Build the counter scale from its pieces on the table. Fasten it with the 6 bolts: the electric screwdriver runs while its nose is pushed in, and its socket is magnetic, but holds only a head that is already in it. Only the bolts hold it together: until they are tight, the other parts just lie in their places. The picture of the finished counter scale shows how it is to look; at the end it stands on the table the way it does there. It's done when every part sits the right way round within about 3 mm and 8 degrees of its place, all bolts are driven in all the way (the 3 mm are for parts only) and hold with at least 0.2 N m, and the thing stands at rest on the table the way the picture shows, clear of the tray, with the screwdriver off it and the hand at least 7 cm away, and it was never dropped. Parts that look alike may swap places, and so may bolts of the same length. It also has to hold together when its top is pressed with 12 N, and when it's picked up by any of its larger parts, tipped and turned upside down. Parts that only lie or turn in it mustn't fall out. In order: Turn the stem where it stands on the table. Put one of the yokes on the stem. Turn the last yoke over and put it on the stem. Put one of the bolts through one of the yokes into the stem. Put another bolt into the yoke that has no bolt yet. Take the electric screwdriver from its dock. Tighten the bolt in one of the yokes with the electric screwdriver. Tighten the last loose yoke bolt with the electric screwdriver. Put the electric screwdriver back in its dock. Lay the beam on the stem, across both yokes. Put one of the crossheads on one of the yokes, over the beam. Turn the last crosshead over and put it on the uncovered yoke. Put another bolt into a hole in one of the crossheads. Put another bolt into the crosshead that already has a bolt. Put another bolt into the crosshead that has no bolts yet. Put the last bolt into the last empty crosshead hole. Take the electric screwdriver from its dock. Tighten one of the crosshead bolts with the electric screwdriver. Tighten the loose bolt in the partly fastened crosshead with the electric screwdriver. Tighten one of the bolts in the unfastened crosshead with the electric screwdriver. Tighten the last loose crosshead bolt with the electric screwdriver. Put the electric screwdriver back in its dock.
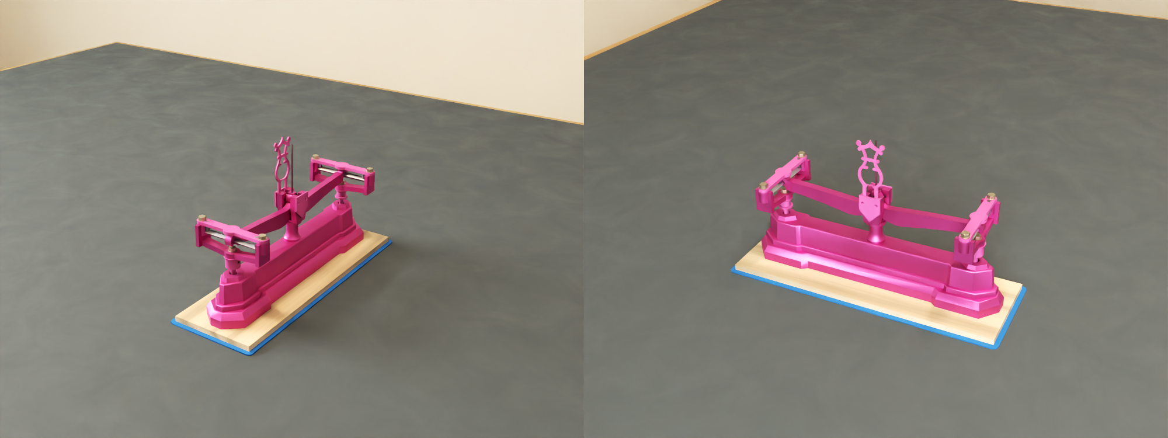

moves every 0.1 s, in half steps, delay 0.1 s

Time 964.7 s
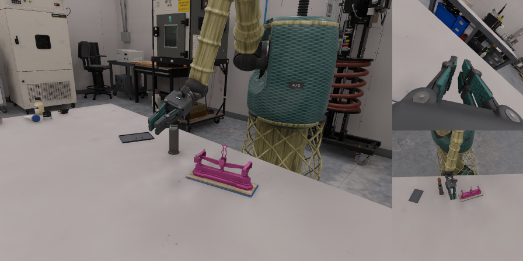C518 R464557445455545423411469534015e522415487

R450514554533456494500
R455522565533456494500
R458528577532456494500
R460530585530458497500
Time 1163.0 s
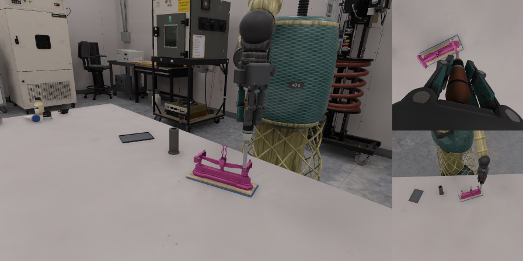C518 R535543424501600499537499407028e569399501

hold
hold
hold
hold
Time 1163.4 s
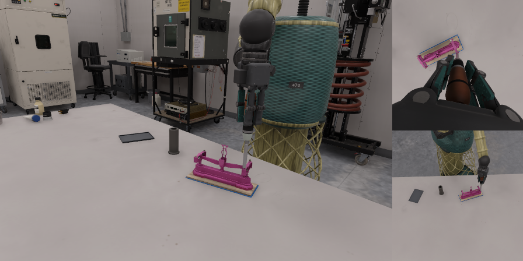C518 R535543424501600499537499407028e569399501

hold
hold
hold
hold
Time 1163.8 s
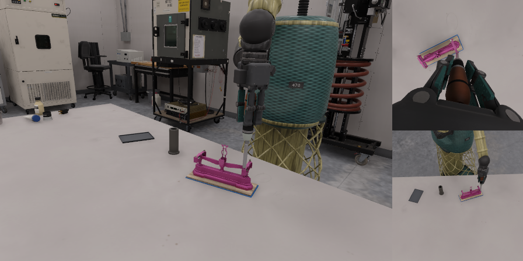C518 R535543424501600499537499407028e569399501

hold
hold
hold
hold
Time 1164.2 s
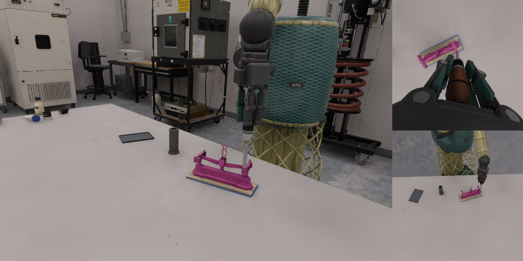C518 R535543424501600499537499407028e569399501

hold
hold
hold
hold
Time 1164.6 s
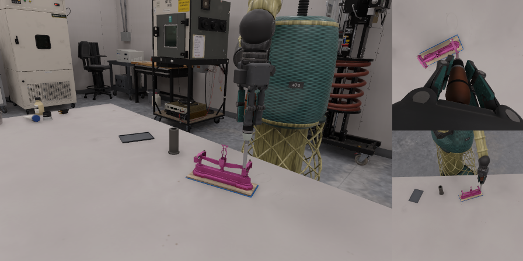C518 R535543424501600499537499407028e569399501

hold
hold
hold
hold
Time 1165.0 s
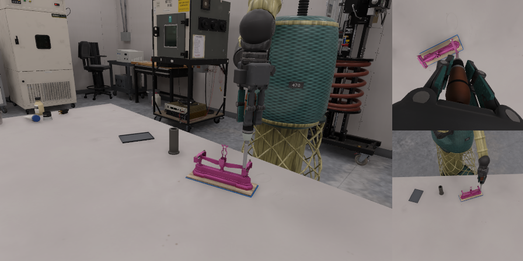C518 R535543424501600499537499407028e569399501

hold
hold
hold
hold
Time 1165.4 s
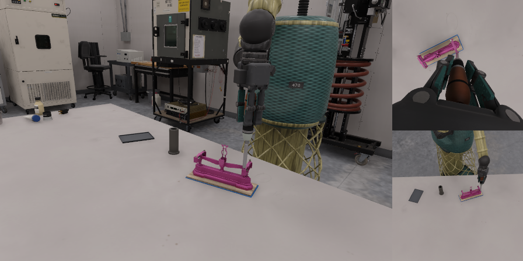C518 R535543424501600499537499407028e569399501

hold
hold
hold
hold
